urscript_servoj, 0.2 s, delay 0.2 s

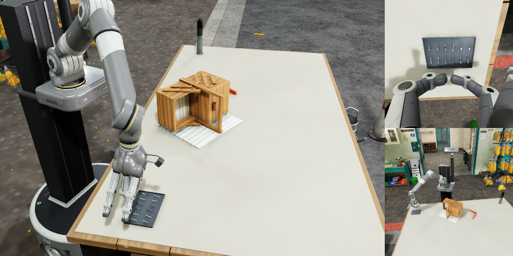R joints 13 46 -22 84 -1 65 20, 606 -305 74, -4 -2 -100, 22 -98 1, 6, tips 0 -15 158, 30 125 157, 0 13 160, -30 125 157. Torso joints 680. Base. Camera 1168 -934 855, -40 73 -55, 88 48 0
servoj([0.2323, 0.8016, -0.3922, 1.4599, -0.0110, 1.1312, 0.3525])
rq_move(246)
set_thumb([0.000, -0.015, 0.158])
set_index([0.030, 0.125, 0.157])
set_middle([0.000, 0.013, 0.160])
set_ring([-0.030, 0.125, 0.157])
set_torso([0.680])
set_base([0.000, 0.000, 0.0000])

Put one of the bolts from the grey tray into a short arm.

servoj([0.1523, 1.0010, -0.4665, 1.1912, -0.0914, 1.3789, 0.5781])
rq_move(245)
set_thumb([0.000, -0.016, 0.158])
set_index([0.030, 0.124, 0.157])
set_middle([0.000, 0.014, 0.160])
set_base([0.000, 0.000, -0.0001])
